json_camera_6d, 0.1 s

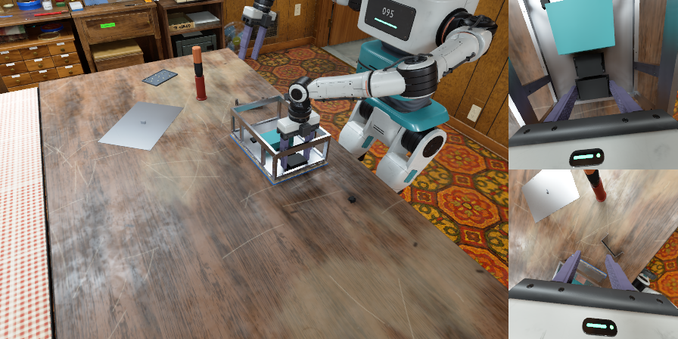R -22 -426 1309, -28 81 52, 65 -23 72, 61. L 136 -32 1166, 0 76 65, 88 -31 36, 79. Base. Camera 1522, 0 -76 -65
{"right": {"position": [-0.022, -0.426, 1.309], "rotation": [-0.705, -0.539, 0.461, 0.652, -0.235, 0.721], "gripper": 0.061}, "left": {"position": [0.136, -0.032, 1.166], "rotation": [-0.481, -0.568, 0.668, 0.877, -0.313, 0.365], "gripper": 0.079}, "base": [0.000, 0.000, 0.000]}

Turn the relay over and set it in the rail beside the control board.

{"right": {"position": [-0.022, -0.426, 1.310], "rotation": [-0.705, -0.539, 0.461, 0.652, -0.235, 0.721], "gripper": 0.061}, "left": {"position": [0.136, -0.037, 1.162], "rotation": [-0.480, -0.568, 0.668, 0.877, -0.312, 0.364], "gripper": 0.079}, "base": [0.000, 0.000, 0.000]}
